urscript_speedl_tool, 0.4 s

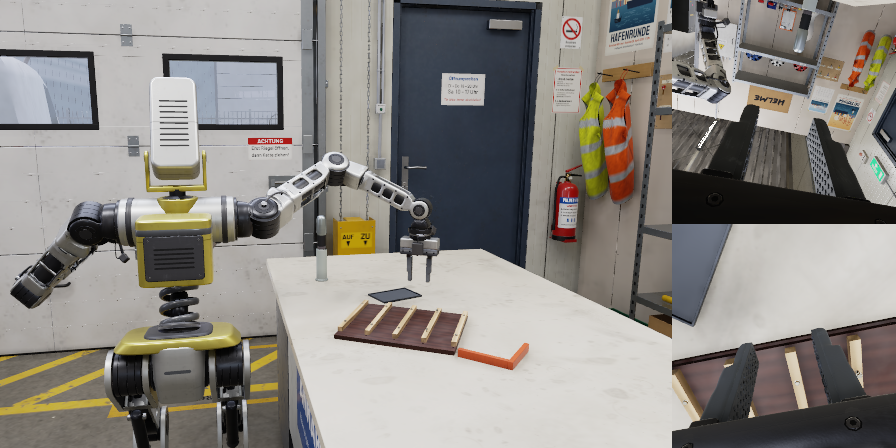R 251 443 1575, 0 100 -1, 94 0 -33, 44. L -558 331 1736, 98 -1 19, -19 0 98, 40. Base. Camera 1301, 0 17 98, 100 0 0

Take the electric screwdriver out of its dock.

speedl(in_tool([-0.007, 0.004, 0.001, 0.00, 0.00, 0.00]), a=5) # right
rq_move(154) # right
speedl(in_tool([-0.001, 0.002, 0.005, 0.00, 0.00, 0.00]), a=5) # left
rq_move(163) # left
set_base([0.024, 0.000, 0.000])
